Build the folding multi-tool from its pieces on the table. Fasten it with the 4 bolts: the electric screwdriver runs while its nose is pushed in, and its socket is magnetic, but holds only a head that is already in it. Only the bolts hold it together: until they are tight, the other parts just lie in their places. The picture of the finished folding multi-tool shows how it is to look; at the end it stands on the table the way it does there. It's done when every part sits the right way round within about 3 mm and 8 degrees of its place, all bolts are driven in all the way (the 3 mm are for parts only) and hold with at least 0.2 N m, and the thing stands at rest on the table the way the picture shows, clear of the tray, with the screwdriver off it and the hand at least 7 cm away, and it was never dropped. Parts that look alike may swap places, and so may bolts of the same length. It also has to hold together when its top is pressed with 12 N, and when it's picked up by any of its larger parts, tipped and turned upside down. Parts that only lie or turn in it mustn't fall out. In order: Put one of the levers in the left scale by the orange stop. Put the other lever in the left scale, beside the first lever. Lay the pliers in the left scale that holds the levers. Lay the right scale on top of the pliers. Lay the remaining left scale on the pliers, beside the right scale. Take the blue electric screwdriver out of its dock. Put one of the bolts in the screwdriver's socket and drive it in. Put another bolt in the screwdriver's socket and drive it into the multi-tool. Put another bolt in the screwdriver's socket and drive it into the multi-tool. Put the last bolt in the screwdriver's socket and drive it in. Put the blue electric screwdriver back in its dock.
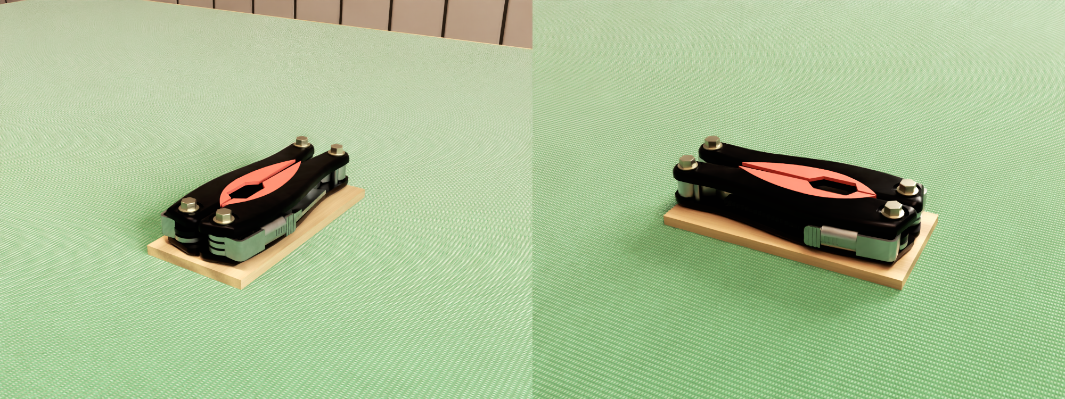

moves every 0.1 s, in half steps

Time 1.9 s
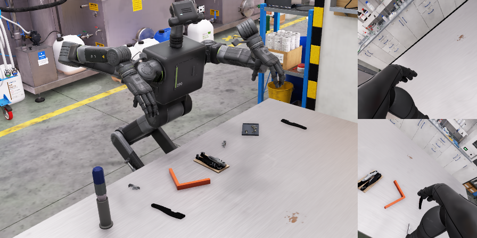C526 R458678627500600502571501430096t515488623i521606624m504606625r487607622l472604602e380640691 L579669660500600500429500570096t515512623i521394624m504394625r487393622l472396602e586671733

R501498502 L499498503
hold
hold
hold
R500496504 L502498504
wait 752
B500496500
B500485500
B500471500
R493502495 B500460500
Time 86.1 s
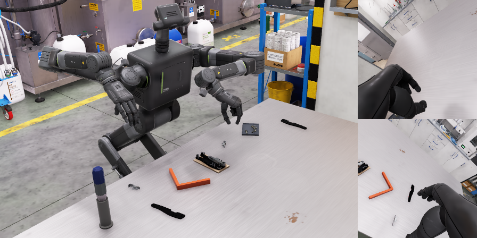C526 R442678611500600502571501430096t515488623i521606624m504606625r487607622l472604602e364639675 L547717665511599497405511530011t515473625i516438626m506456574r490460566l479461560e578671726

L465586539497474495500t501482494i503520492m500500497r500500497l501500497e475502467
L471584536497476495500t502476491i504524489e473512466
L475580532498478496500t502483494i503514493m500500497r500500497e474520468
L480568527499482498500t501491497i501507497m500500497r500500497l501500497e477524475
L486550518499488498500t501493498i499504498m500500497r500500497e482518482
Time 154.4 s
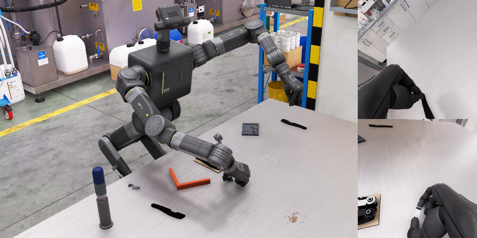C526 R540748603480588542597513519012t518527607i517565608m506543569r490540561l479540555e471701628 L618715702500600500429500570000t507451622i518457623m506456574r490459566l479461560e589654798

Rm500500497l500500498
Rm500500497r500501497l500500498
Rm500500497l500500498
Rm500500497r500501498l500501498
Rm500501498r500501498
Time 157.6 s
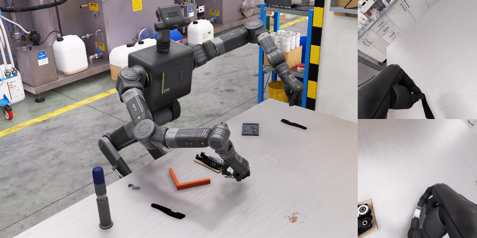C526 R539743600476594524595528488013t517527606i517565608m506545563r490543556l478542551e460704624 L618715702500600500429500570000t507451622i518457623m506456574r490459566l479461560e589654798

R494492492473528513500
R497494493474528515500
R497494493474528515500
R499496494474526515500
R497496493473526513500
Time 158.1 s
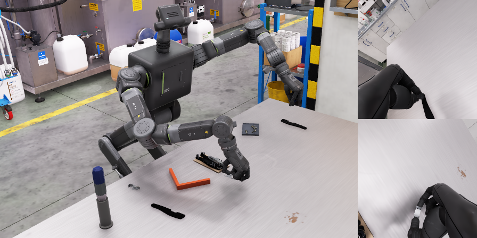C526 R539742598468594509585533459013t517527606i517565608m506545563r490543556l478542551e459702623 L618715702500600500429500570000t507451622i518457623m506456574r490459566l479461560e589654798

R495496494472526516500
R492496493472528516500i501493497
R494498492474528515500
R496498491473526513500
R496500491473526513500
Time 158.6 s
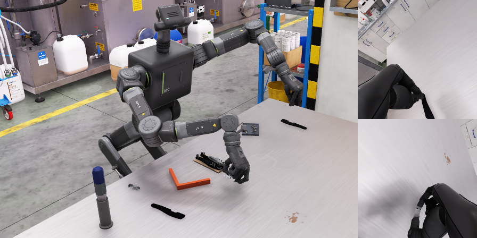C526 R537742595457590496568530433013t517527606i517565608m506545563r490543556l478542551e464701624 L618715702500600500429500570000t507451622i518457623m506456574r490459566l479461560e589654798

R497500493474526515500
R497500493472528516500
R496500491472528516500
R496502491472528516500
R497502488474526515500
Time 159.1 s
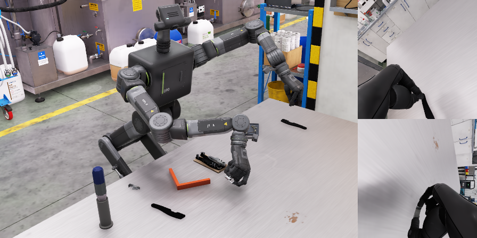C526 R536742593443581488545519413013t517527606i517565608m506545563r490543556l478542551e473700629 L618715702500600500429500570000t507451622i518457623m506456574r490459566l479461560e589654798

R497502490473526513500
R496506491473526513500
R497512493476524514500
R497514493479520512500
R497514493484516508500
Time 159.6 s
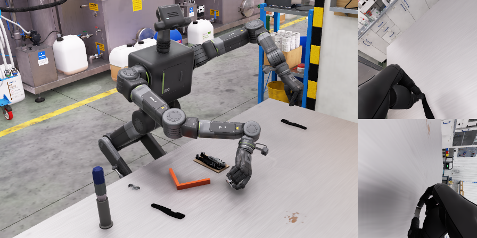C526 R536745590432571485525503403013t517527606i517565608m506545563r490543556l478542551e485700636 L618715702500600500429500570000t507451622i518457623m506456574r490459566l479461560e589654798

R497512495489510505500
R496510497
R496508502
hold
hold
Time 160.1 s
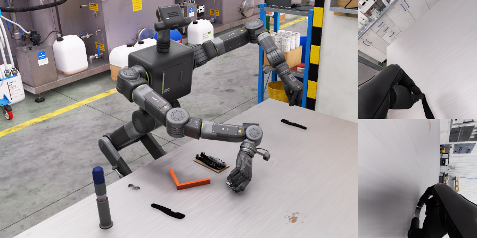C526 R536747590430570485522501402013t517527606i517565608m506545563r490543556l478542551e488701640 L618715702500600500429500570000t507451622i518457623m506456574r490459566l479461560e589654798

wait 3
Rt499502499i501495498
Rt499501500i500498500
Rt500499500i500501500
Rt500498500i500502500
Rt500497500i500502499
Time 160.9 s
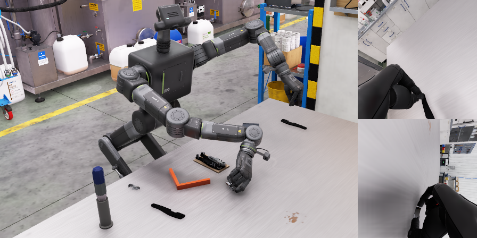C526 R536747590430570485522501402015t517526607i517567609m506545563r490543556l478542551e488701640 L618715702500600500429500570000t507451622i518457623m506456574r490459566l479461560e589654798

Rt500497500i500503499
Rt499494500i499507500m500499502r500499502l500499501
Ri499507500m500499506r500497503
Rm500500507r500497505l500498505
Rm500500506r500499506l500499503
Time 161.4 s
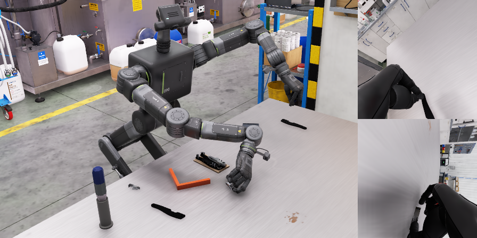C526 R536747590430570485522501402025t516519607i516575608m506544569r490540560l478540554e488701640 L618715702500600500429500570000t507451622i518457623m506456574r490459566l479461560e589654798

Rt500499500m500500506r500500505
Rr500499503l501499503
Rr500500502
Rm500500501r500500502
Rm500500501l500500502
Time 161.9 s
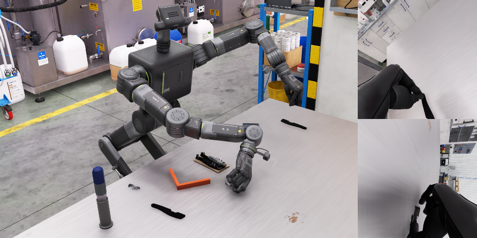C526 R536747590430570485522501402026t516519607i516575608m506544574r490540565l479539558e488701640 L618715702500600500429500570000t507451622i518457623m506456574r490459566l479461560e589654798

hold
Rr500500501
hold
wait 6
R497498499
hold
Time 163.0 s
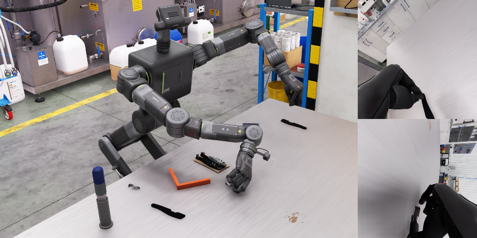C526 R536747590430570485522501402026t516519607i516575608m506544574r490540566l478539559e488701640 L618715702500600500429500570000t507451622i518457623m506456574r490459566l479461560e589654798

hold
hold
hold
hold
hold
hold
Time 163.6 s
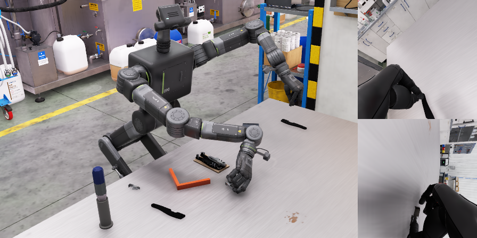C526 R536747590430570485522501402026t516519607i516575608m506544574r490540566l478539559e488700640 L618715702500600500429500570000t507451622i518457623m506456574r490459566l479461560e589654798

hold
hold
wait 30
R496496502
R496490502
R496482500
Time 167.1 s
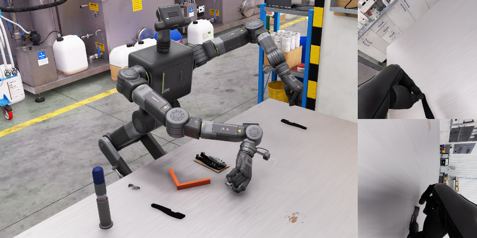C526 R536746590430570485522501402026t516519607i516575608m506544574r490540566l478539559e488700639 L618715702500600500429500570000t507451622i518457623m506456574r490459566l479461560e589654798

R496470500
R496460500
R496448502e499472489
R499444503
R499446503
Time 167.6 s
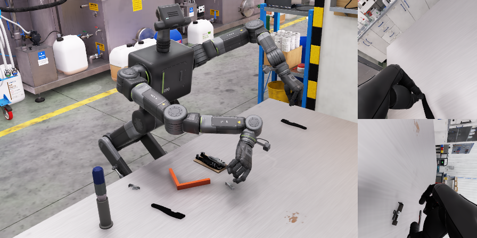C526 R536735590430570485522500402026t516519607i516575608m506544574r490540566l478539559e487695637 L618715702500600500429500570000t507451622i518457623m506456574r490459566l479461560e589654798

R497456499
R497466499
R497476499
hold
hold
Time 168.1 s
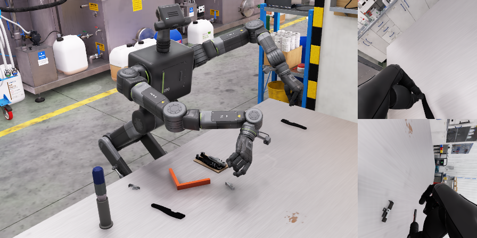C526 R536729590430570485522501402026t516519607i516575608m506544574r490540566l478539559e486692635 L618715702500600500429500570000t507451622i518457623m506456574r490459566l479461560e589654798

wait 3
R496498502
Ri500501501
Rt501497506i499505508
Rt503488514i498516515
Rt500477516i499525514
Rt498474510i500521508
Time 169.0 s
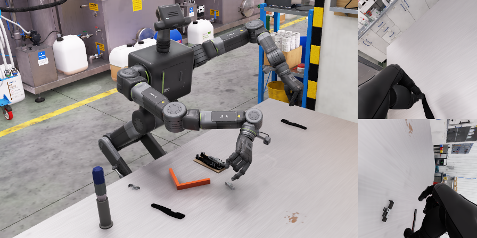C526 R536729590430570485522501402053t518502622i514597624m506544574r490540566l478539559e486692635 L618715702500600500429500570000t507451622i518457623m506456574r490459566l479461560e589654798

Rt500481503
Rt500492500i501505499
Rt499497500
Rt498498500
hold
hold
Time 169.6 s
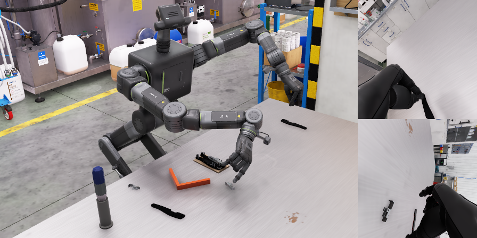C526 R536729590430570485522501402072t515488623i515605623m506544574r490540566l478539559e486692635 L618715702500600500429500570000t507451622i518457623m506456574r490459566l479461560e589654798

hold
Rt500508501i500489502
R495498503501496497500t500512501i500484502
R490498507505490496500t500514501i500483501
R485498510508484494500t500513500i500487500
R480498514511478490500t500513500i500488500
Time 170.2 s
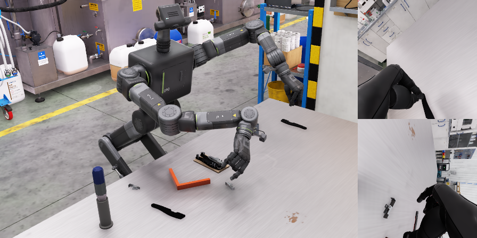C526 R534729592434572482530503405045t515504624i515585625m506544574r490540566l478539559e482693632 L618715702500600500429500570000t507451622i518457623m506456574r490459566l479461560e589654798

R479498517512472488500t500513500i500487500
R476498518514468487500t500513500i500488500
R474498519514468489500t500511500i500488500
R472498520516468488500t500509500i500489500e430506469
R473498522516466488500t500509500i500490500
